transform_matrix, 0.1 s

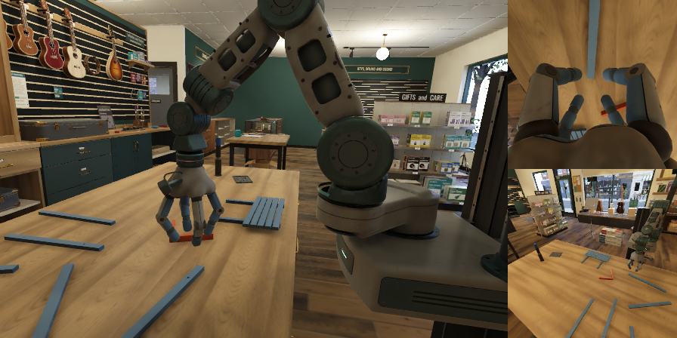R 509 33 118, 0 -1 -100, 61 -79 0, 56, tips 0 -38 158, 37 0 157, 0 37 158, -37 0 158. Base. Camera 277 583 398, 16 -96 -21, -99 -17 4
matrix: 0.792 0.610 -0.003 0.509 0.610 -0.792 -0.006 0.033 -0.006 0.003 -1.000 0.118; gripper: 0.056; thumb: 0.000 -0.038 0.158; index: 0.037 0.000 0.157; middle: 0.000 0.037 0.158; ring: -0.037 0.000 0.158
base: 0.000 0.000 0.000

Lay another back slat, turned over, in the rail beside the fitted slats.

matrix: 0.800 0.600 -0.002 0.519 0.600 -0.800 -0.004 0.084 -0.004 0.002 -1.000 0.117; middle: 0.000 0.038 0.157; ring: -0.038 0.000 0.158
